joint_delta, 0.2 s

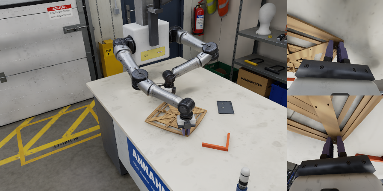R joints 76 13 -87 38 -98 78 52, 702 -174 26, 0 1 -100, 44 90 1, 14. L joints 85 7 -113 110 77 -70 -34, 356 -48 26, 0 0 -100, -64 77 0, 14. Torso joints 262. Base. Camera 1524 -851 896, -77 40 -51, 49 87 -6

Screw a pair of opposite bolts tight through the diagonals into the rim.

R500500500501500500501500 B500500500
